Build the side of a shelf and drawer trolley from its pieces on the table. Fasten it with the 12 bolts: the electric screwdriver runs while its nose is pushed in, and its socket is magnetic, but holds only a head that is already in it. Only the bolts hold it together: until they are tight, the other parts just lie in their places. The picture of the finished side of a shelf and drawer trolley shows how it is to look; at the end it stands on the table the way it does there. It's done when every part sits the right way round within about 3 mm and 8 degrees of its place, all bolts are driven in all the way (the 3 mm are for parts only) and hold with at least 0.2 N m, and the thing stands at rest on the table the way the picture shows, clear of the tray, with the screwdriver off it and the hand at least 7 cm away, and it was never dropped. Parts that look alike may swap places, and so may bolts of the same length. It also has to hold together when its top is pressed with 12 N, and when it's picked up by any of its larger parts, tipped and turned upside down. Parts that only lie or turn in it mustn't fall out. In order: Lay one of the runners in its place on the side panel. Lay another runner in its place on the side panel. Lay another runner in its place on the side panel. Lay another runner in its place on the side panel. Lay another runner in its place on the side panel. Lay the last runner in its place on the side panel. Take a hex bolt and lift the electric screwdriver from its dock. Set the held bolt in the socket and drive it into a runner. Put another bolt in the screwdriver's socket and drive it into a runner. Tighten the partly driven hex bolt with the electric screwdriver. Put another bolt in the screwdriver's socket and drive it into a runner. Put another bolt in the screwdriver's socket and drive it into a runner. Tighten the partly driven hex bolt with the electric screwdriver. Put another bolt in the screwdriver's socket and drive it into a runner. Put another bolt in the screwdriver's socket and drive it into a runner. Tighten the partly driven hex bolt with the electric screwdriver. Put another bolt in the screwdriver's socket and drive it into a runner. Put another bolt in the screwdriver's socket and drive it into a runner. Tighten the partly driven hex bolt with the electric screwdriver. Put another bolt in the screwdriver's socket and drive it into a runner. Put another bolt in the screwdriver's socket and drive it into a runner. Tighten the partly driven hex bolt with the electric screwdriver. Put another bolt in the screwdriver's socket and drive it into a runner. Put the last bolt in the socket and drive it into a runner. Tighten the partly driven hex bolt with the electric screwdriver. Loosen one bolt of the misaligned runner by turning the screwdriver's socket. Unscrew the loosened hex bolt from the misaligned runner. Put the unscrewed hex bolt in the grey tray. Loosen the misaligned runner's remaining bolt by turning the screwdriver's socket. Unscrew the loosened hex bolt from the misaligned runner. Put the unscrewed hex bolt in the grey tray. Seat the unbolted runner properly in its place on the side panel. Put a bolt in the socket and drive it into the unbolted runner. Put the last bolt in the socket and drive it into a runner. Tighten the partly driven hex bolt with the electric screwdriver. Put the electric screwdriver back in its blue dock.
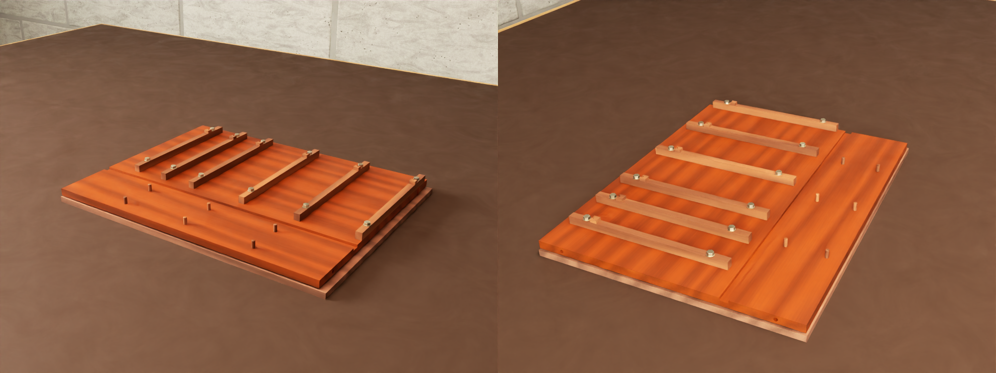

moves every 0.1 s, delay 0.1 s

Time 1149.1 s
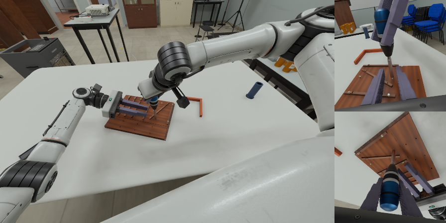C550 R483590338469583546417500444038e576524322 L472607334594534501501500400029e416583259 E480550

R503501502499517500500 L510504500500500500503
R503501501499517500500 L512504499
R503501500500517499500 L512505499500500500496
R503501500500517499500 L512505500
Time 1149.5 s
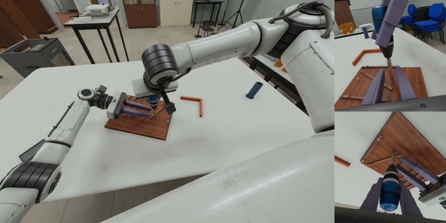C550 R484591338482583552405500468038e568523323 L477608334594534501501500400029e417585259 E480550

R503501500499517500500 L512505500500500500493
R503501500499517500500 L511505500
R502500500500516499500 L511505499500500500494
R502500499500516499500 L511504499
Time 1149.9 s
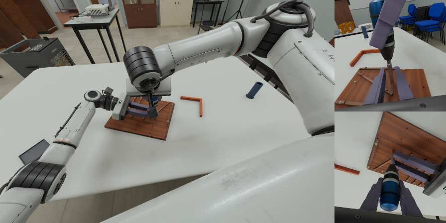C550 R485591338496583555400500493038e558523324 L482611334594534501501500400022e420586259 E480550

R502500500500513500500 L509502500
hold
hold
R500500500500500500500
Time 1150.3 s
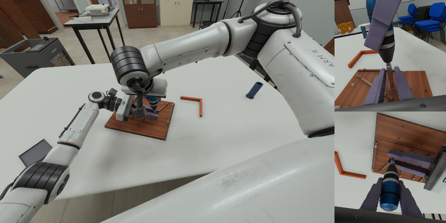C550 R485591338505583555400500508038e552523323 L485611334594534501501500400022e422587259 E480550

hold
hold
hold
hold
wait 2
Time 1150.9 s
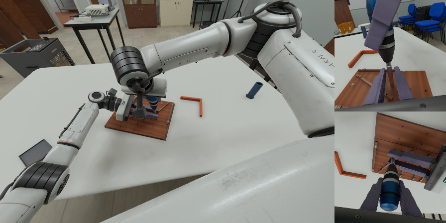C550 R485591338505583555400500508038e552523323 L485611334594534501501500400022e421587259 E480550

hold
hold
hold
hold
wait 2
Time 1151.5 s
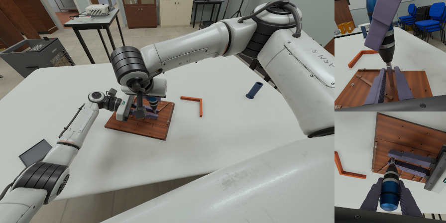C550 R485591338505583555400500508038e552523323 L485611334594534501501500400022e421587259 E480550

hold
hold
hold
hold
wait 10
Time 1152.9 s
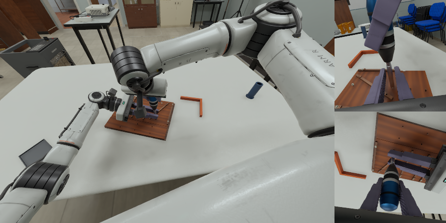C550 R485591338505583555400500508038e552523323 L485611334594534501501500400022e421587259 E480550

hold
hold
hold
hold
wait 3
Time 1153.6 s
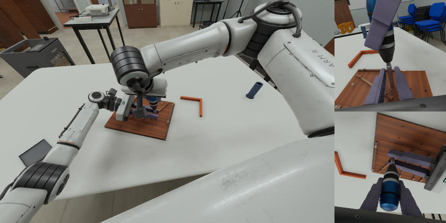C550 R485591338505583555400500508038e552523323 L485611334594534501501500400022e421587259 E480550

hold
hold
hold
hold
hold
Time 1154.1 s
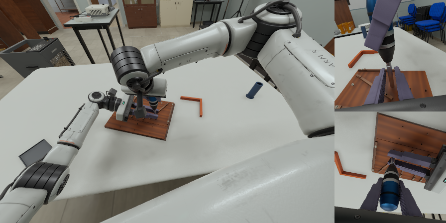C550 R485591338505583555400500508038e552523323 L485611334594534501501500400022e421587259 E480550

hold
hold
hold
hold
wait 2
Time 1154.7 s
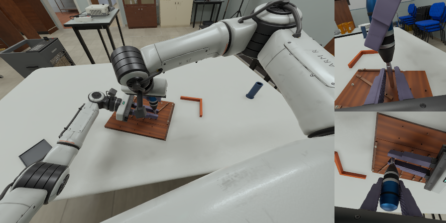C550 R485591338505583555400500508038e552523323 L485611334594534501501500400022e421587259 E480550

L500500500500500500478
hold
hold
hold
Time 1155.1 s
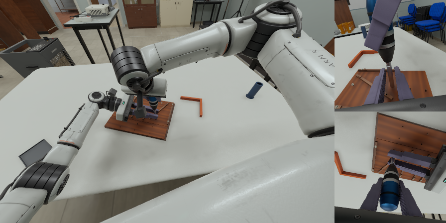C550 R485591338505583555400500508038e552523323 L485611334594534501501500400020e421587259 E480550

hold
hold
L500500500500500500500
hold
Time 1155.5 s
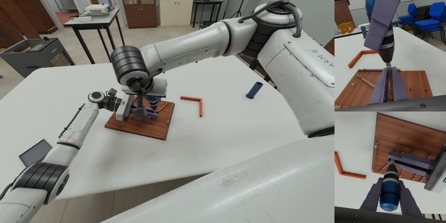C550 R485591338505583555400500508038e552523323 L485611334594534501501501400011e421587259 E480550

hold
hold
hold
hold
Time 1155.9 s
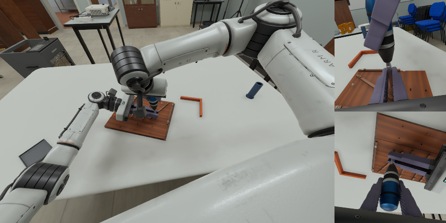C550 R485591338505583555400500508038e552523323 L485611334594534501501501400011e421587259 E480550

R500500500500499500500 L500501501500498500500
R500501500500495500500 L500500501500495500500
R499501500500492500500 L500500501500492500500
R499500500500492500500 L500500501500492500500
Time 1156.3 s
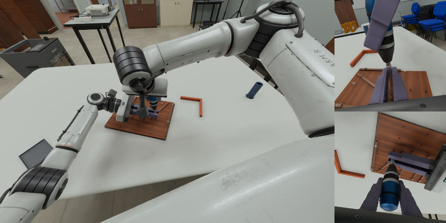C550 R485591338502583555400500503038e553523323 L485611334594534506506501400011e420589257 E480550

R499500500500492500500 L500500501499492499500e492509485
R499500500499491500500 L500500501499492499500
R499500500500491500500 L500501501500492499500
R499500499500492500500 L499501501500492500500
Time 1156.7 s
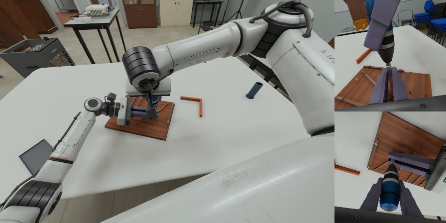C550 R485591338494583555401500490038e558523324 L485612334592534518519501402011e417594249 E480550

R499500500500492500500 L499501501500491500500
R499500500499492500500 L499501501499491500500
R499500500499492500500 L499501501499492499500
R499500499500492500500 L500500501500492499500
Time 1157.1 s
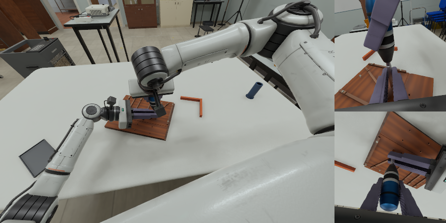C550 R484591338487584554403500477038e562523324 L485612334589534530532501405011e416598242 E480550

R499500499500491500500 L500500501500492500500
R499500499500491500500 L500500502499492500500
R499500499500492500500 L499500502499492499500
R499500499500492500500 L499500502500491499500
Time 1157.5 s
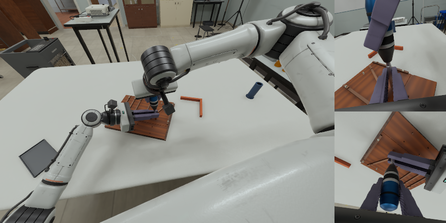C550 R484591338480583552407500464038e567524323 L485612334584534541544501410010e415601237 E480550

R499500499500493500500 L499500501500493499500
hold
hold
L500500501499500500500
hold
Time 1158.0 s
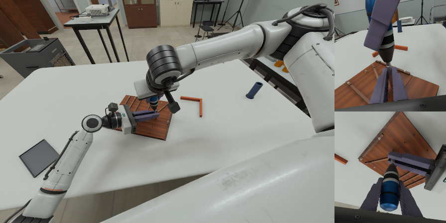C550 R484591338476583550410500457038e570524323 L485612334581533548550501414010e415603232 E480550

hold
hold
hold
hold
hold
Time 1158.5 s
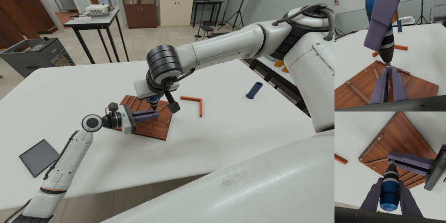C550 R484591338476583550410500457038e570524323 L485612334581534548550501414010e415603233 E480550

hold
hold
hold
hold
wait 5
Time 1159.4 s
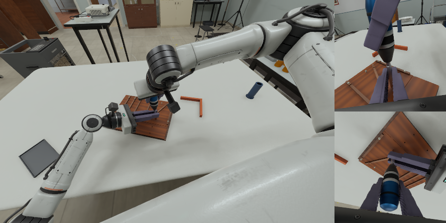C550 R484591338476583550410500457038e570524323 L485612334581534548550501414010e415603233 E480550

hold
hold
hold
hold
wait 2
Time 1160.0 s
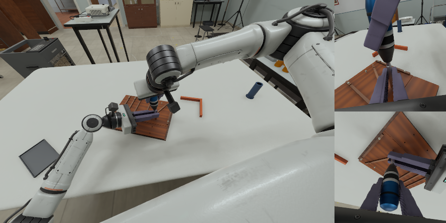C550 R484591338476583550410500457038e570524323 L485612334581534548550501414010e415603233 E480550

hold
hold
hold
hold
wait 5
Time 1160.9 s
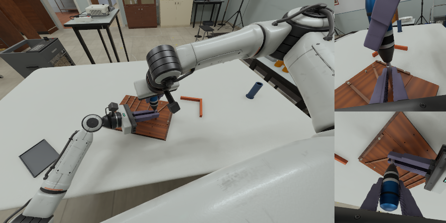C550 R484591338476583550410500457038e570524323 L485612334581534548550501414010e415603233 E480550

hold
hold
hold
hold
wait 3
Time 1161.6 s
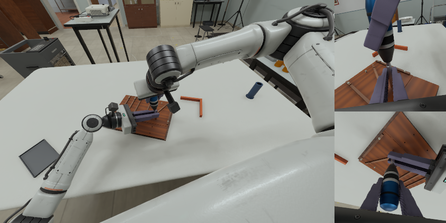C550 R484591338476583550410500457038e570524323 L485612334581534548550501414010e415603233 E480550

hold
hold
hold
hold
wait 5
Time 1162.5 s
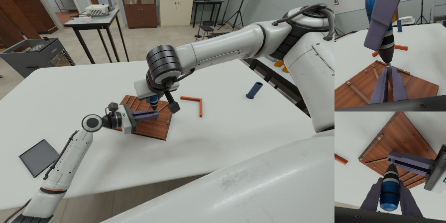C550 R484591338476583550410500457038e570524323 L485612334581534548550501414010e415603233 E480550

hold
hold
hold
hold
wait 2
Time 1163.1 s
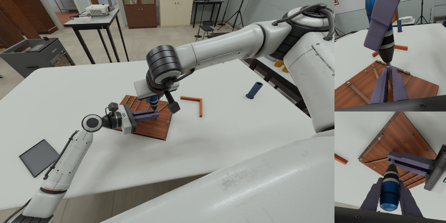C550 R484591338476583550410500457038e570524323 L485612334581534548550501414010e415603233 E480550

hold
hold
hold
hold
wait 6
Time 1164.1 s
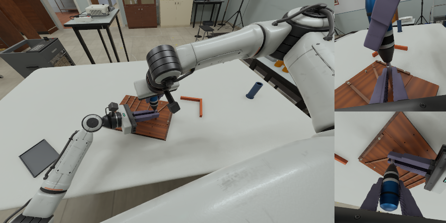C550 R484591338476583550410500457038e570524323 L485612334581534548550501414010e415603233 E480550

hold
hold
hold
hold
hold
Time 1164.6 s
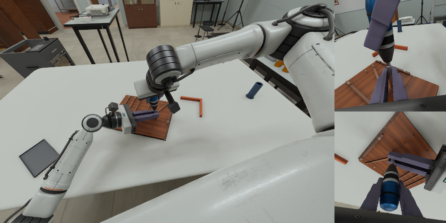C550 R484591338476583550410500457038e570524323 L485612334581534548550501414010e415603233 E480550

hold
hold
hold
hold
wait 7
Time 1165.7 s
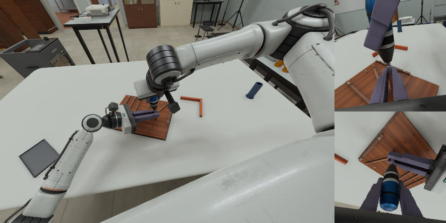C550 R484591338476583550410500457038e570524323 L485612334581534548550501414010e415603233 E480550

hold
hold
hold
hold
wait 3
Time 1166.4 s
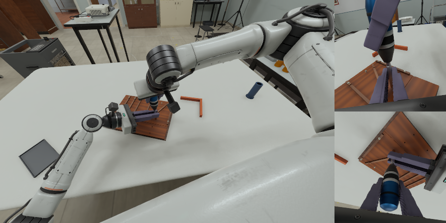C550 R484591338476583550410500457038e570524323 L485612334581534548550501414010e415603233 E480550

R500500500500499500500e500496499 L499500501500498499500
R499500500500497500500 L499500501499496499500
R499500500500495500500 L499500501499495500500
R499500499500494500500 L499500501500494500500
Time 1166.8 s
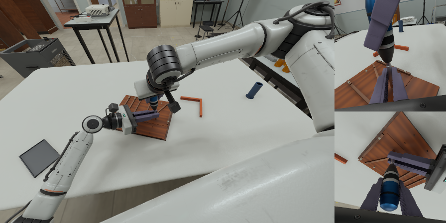C550 R484591338475583549411500455038e570523323 L485612335580533550553501415010e415604232 E480550

R500500499500494500500 L499500501500494500500
R500499499500494500500 L499500501500495499500
R500499500499495500500 L499500501500495499500
R500499500499495500500 L499500501500494499500
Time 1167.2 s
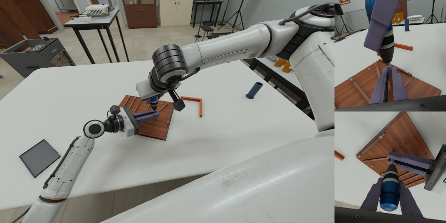C550 R483591338471583547415500447038e574524322 L485612335575534557560501420010e416605228 E480550

R500499499500494500500 L499500500500494500500
R499499499500494500500 L499500500500494500500
R499500499500495500500 L499500500500495499500
R499500499500495500500 L499500501500495499500
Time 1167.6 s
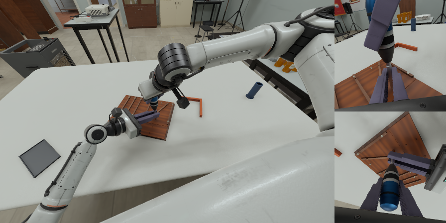C550 R483591338467583544420500440038e577525322 L485612335569534564567501426011e417607225 E480550

R500499499499494500500 L499500501500494500500e503503495
R500500499499494500500 L499500501500494500500
R500499499500494500500 L499500501500495500500
R500499499500495500500 L499500501500495499500
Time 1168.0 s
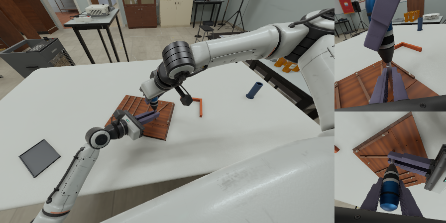C550 R483591338463583541425500433038e579525321 L485611335564534569573501432011e419609222 E480550

R500499500500496500500 L499500501500495499500
R500499500
hold
hold
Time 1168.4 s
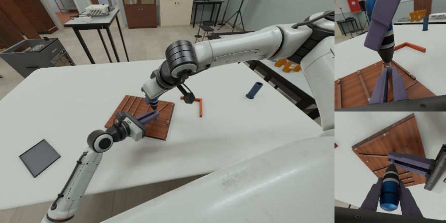C550 R482591338461583539429500429038e581526321 L485611335560534573577501436011e422610220 E480550

hold
hold
hold
hold
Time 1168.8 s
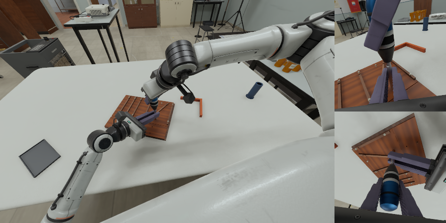C550 R482591338461583539429500429038e581526321 L485611335560534573577501436011e422610220 E480550

hold
hold
hold
hold
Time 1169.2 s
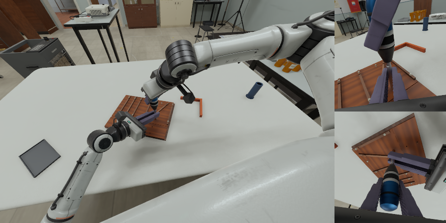C550 R482591338461583539429500429038e581526321 L485611335560534573577501436011e422610220 E480550

hold
hold
hold
hold
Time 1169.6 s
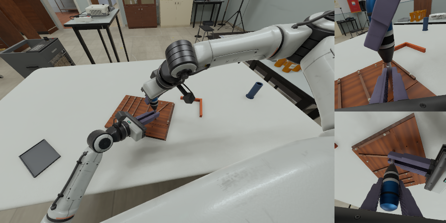C550 R482591338461583539429500429038e581526321 L485611335560534573577501436011e422610220 E480550

hold
hold
hold
hold
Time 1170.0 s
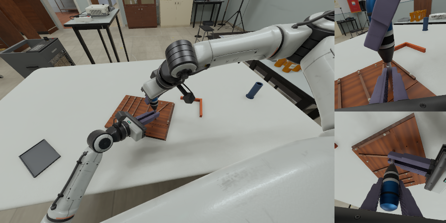C550 R482591338461583539429500429038e581526321 L485611335560534573577501436011e422610220 E480550

hold
hold
hold
hold
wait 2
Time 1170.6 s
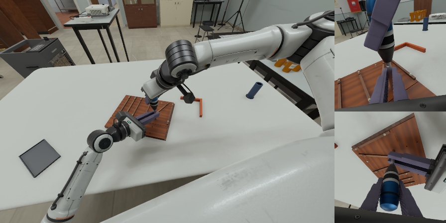C550 R482591338461583539429500429038e581526321 L485611335560534573577501436011e422610220 E480550

hold
hold
hold
hold
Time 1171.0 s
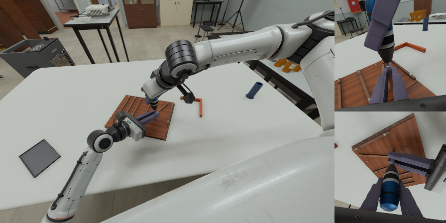C550 R482591338461583539429500429038e581526321 L485611335560534573577501436011e422610220 E480550

hold
hold
hold
hold
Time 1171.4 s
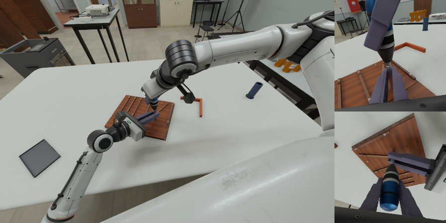C550 R482591338461583539429500429038e581526321 L485611335560534573577501436011e422610220 E480550

hold
R500499500500500500500
hold
hold
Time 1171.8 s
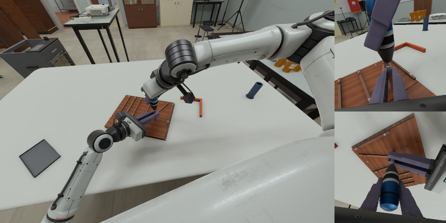C550 R482591338461584539429500429038e581526321 L485611335560534573577501436011e422610220 E480550

hold
hold
hold
hold
hold
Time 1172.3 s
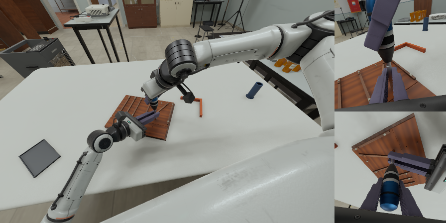C550 R482591338461584539429500429038e581525321 L485611335560534573577501436011e422610220 E480550

hold
hold
hold
hold
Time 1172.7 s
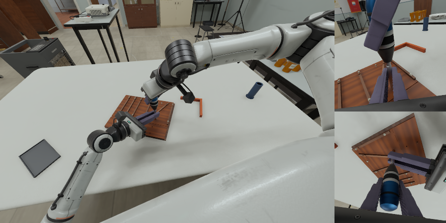C550 R482591338461584539429500429038e581525321 L485611335560534573577501436011e422611220 E480550

hold
L499500500500500500514
L499500500500500500509
hold
hold
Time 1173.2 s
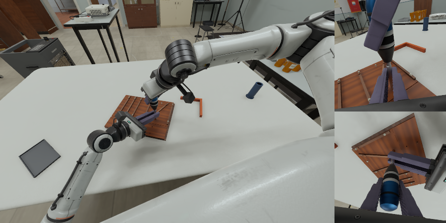C550 R482591338461584539429500429038e581525321 L485611335560534573577501436011e422610220 E480550

R500499499 L501500500
hold
hold
hold
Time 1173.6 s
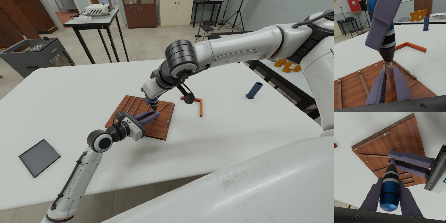C550 R482591338461583539429500429038e581525321 L485612335560534573577501436020e422610220 E480550

hold
hold
hold
hold
hold
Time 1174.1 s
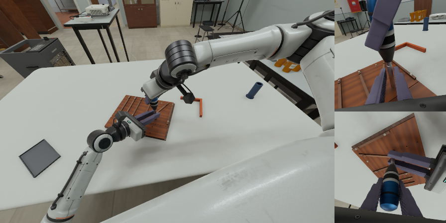C550 R482591338461583539429500429038e581525321 L485612335560534573577501436020e422610220 E480550

hold
hold
hold
hold
